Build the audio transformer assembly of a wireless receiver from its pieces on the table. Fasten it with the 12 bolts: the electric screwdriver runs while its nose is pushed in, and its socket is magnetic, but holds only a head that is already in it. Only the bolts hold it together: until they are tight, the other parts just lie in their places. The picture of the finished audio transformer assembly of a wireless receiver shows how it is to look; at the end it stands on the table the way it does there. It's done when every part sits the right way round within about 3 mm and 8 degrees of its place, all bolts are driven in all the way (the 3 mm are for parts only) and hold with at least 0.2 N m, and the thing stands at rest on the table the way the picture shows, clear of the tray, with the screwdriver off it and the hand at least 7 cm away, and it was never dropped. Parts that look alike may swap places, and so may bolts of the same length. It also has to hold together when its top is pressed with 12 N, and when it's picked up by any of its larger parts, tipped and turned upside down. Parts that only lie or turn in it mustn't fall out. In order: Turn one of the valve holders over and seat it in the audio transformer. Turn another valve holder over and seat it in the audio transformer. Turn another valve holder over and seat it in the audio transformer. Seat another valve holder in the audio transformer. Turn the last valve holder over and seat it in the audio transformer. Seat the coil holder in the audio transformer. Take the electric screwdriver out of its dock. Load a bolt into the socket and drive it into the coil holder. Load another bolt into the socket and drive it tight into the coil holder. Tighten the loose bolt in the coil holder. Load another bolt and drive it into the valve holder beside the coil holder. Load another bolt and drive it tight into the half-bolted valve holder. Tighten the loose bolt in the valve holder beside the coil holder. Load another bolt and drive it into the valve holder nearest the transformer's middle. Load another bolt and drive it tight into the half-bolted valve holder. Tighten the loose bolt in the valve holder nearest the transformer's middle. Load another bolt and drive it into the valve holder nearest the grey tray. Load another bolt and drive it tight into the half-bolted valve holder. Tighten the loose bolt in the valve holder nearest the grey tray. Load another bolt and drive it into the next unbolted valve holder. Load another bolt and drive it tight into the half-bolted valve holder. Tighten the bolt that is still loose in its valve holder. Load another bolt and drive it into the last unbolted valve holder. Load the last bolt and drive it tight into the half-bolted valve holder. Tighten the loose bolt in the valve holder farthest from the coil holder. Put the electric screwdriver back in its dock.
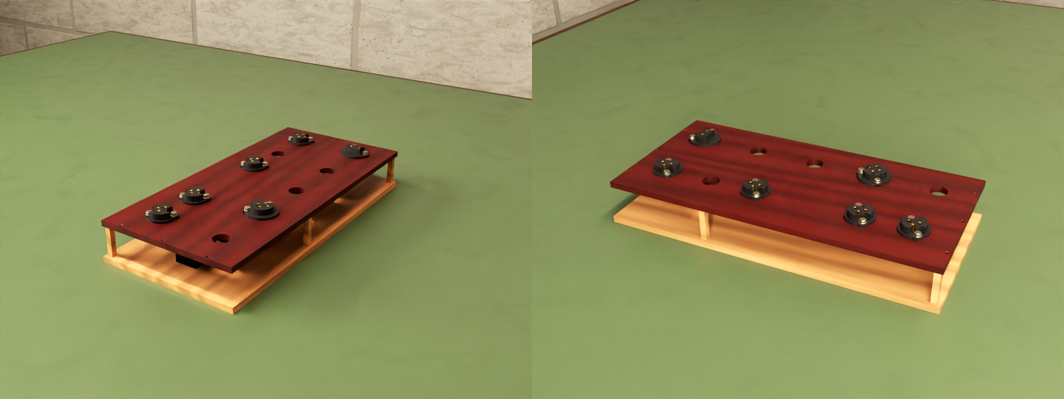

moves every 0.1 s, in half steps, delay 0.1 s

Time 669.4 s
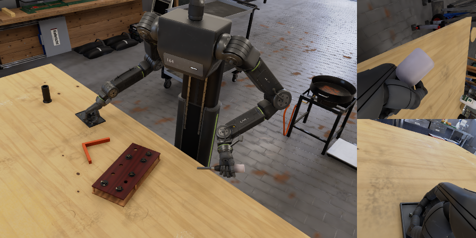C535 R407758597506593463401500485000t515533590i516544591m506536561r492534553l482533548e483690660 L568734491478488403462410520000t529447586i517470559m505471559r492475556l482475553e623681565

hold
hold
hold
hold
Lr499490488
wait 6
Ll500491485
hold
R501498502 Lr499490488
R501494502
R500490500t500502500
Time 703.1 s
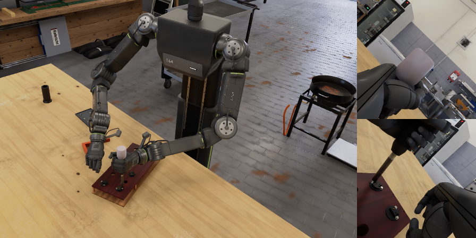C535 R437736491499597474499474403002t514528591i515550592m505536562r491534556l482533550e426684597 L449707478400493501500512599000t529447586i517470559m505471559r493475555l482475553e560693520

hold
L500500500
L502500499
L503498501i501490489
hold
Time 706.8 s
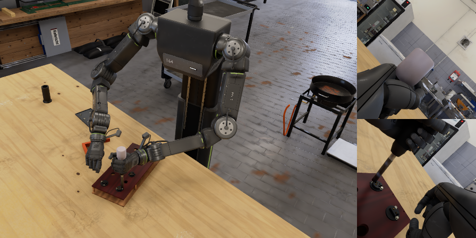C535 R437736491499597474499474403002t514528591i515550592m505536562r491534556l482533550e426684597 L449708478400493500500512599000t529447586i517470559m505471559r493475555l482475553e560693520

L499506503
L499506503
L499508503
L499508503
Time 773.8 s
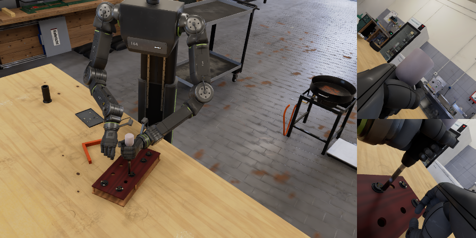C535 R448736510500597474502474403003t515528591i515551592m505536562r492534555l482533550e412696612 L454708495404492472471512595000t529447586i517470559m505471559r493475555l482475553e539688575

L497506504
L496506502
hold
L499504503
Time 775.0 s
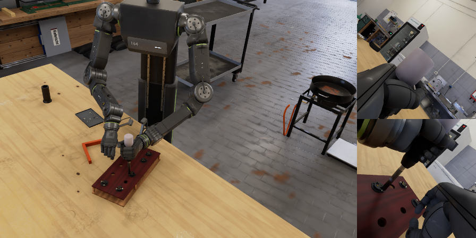C535 R448736511500597474502474404003t515528591i515551592m505536562r492534555l482533550e412696612 L453709495404494472471513595000t529447586i517470559m504471559r493475555l482475553e538688575

hold
hold
hold
hold
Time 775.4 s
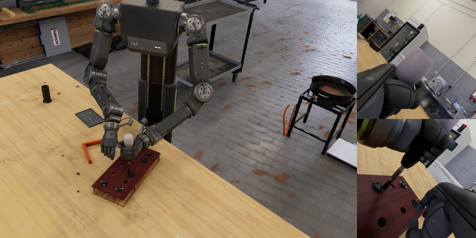C535 R448736511500597474502474404003t515528591i515551592m505536562r492534555l482533550e412696612 L453709495404494472471513595000t529447586i517470559m504471559r493475555l482475553e538688575

hold
Ll500492485
Lm500492490
hold
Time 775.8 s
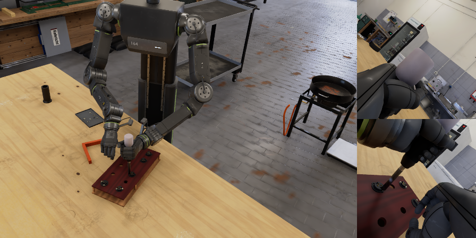C535 R448736511500597474502474403003t515528591i515551592m505536562r492534555l482533550e412696612 L453709495404494472471513595000t529447586i517470559m504471559r493475555l482475553e538688575

hold
hold
hold
hold
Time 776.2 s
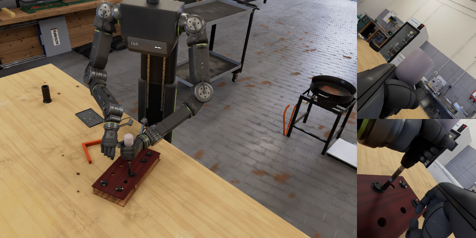C535 R448736511500597474502474403003t515528591i515551592m505536562r492534555l482533550e412696612 L453709495404494472471513595000t529447586i517470559m505471559r493475555l482475553e538688575

hold
hold
hold
hold
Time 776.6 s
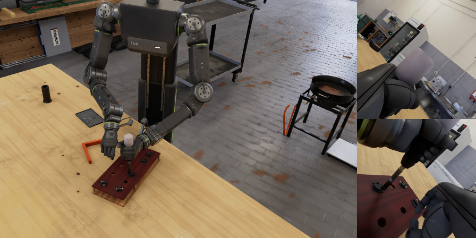C535 R448736511500597474502474404003t515528591i515551592m505536562r492534555l482533550e412696612 L453709495404494472471513595000t529447586i517470559m505471559r493475555l482475553e538688575

L499500503l500491485
L499498503
L502496504
L504494503
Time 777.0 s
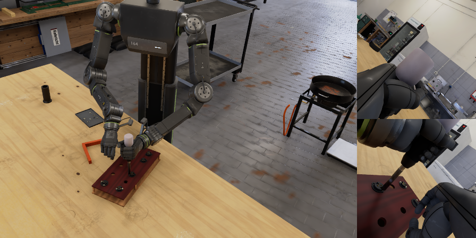C535 R448736511500597474502474403003t515528591i515551592m505536562r492534555l482533550e412696612 L453709495404494472471513595000t529447586i517470559m505471559r493475555l482475553e539688575

L504492503
L502492504
L502492504
hold
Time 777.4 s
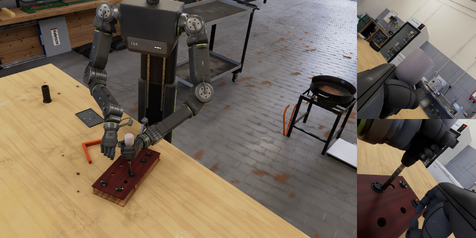C535 R448736510500597474502474403003t515528591i515551592m505536562r492534555l482533550e412696612 L454708495404493472471512595000t529447586i517470559m505471559r493475555l482475553e539688575

hold
hold
hold
hold
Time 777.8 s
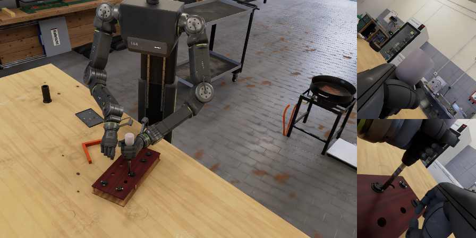C535 R448736510500597474502474403003t515528591i515551592m505536562r492534555l482533550e412696612 L454708495404493472471512595000t529447586i517470559m505471559r493475555l482475553e540688575

Li501490489
hold
hold
hold
Ll500492484
hold
hold
hold
Li501491488r499490489
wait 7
L500496504
hold
L500498504
L499500503
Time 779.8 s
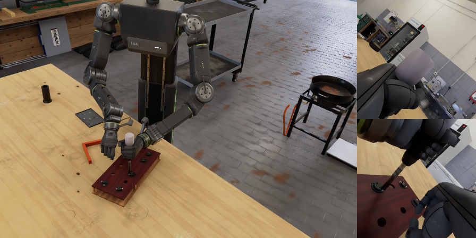C535 R448736510500597474502474403003t515528591i515551592m505536562r492534555l482533550e412696612 L454708495404493472471512595000t529447586i516470559m505471559r493475556l482475553e540688575

L497502504m500492490
L497504504
L497506504
L496506502
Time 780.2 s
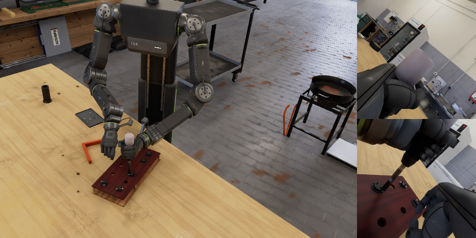C535 R448736510500597474502474403003t515528591i515551592m505536562r492534555l482533550e412696612 L454708495404492472471512595000t529447586i516470559m505471559r493475556l482475553e539689575

L496508502
hold
L498506501
hold
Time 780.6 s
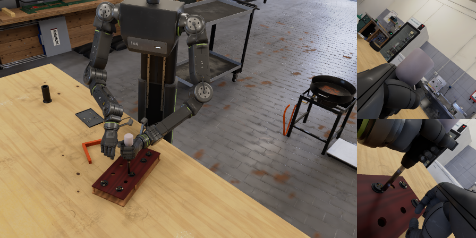C535 R448736511500597474502474404003t515528591i515551592m505536562r492534555l482533550e412696612 L454709495404493472471512595000t529447586i516470559m505471559r493475556l482475553e538688575

L500502504i502491488
hold
Lr498491488
Ll499492485
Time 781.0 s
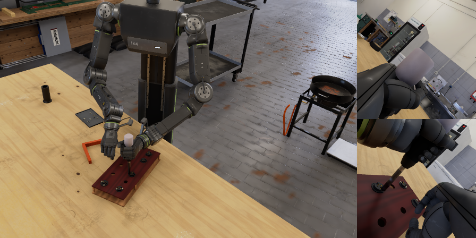C535 R448736511500597474502474404003t515528591i515551592m505536562r492534555l482533550e412696612 L453709495404494472471512595000t529447586i517470559m505471559r493475556l482475553e539688575

L499502503l500492485
hold
hold
Li501491488
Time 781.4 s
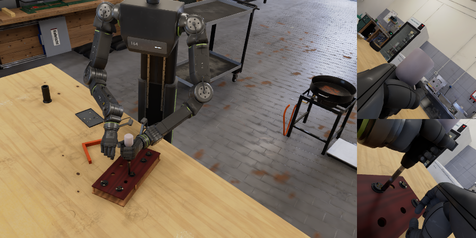C535 R448736511500597474502474404003t515528591i515551592m505536562r492534555l482533550e412696612 L453709495404494472471512595000t529447586i517470559m505471559r492475555l482475553e538688575

hold
hold
L500504504r499490489
hold
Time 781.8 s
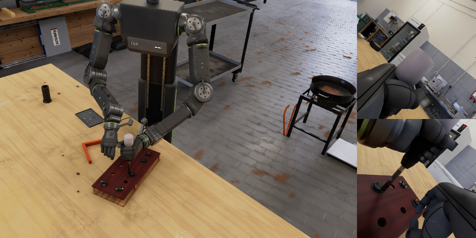C535 R448736511500597474502474403003t515528591i515551592m505536562r492534555l482533550e412696612 L453709495404494472471512595000t529447586i517470559m505471559r492475555l482475553e538688575

L499504503
L499504503
hold
hold
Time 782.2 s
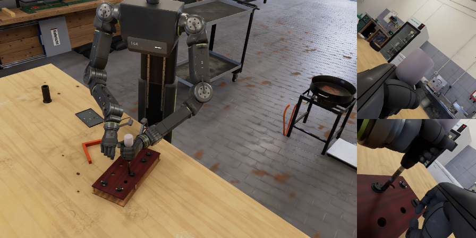C535 R448736511500597474502474404003t515528591i515551592m505536562r492534555l482533550e412696612 L453709495404494472471512595000t529447586i517470559m505471559r492475555l482475553e538688575

hold
hold
hold
hold
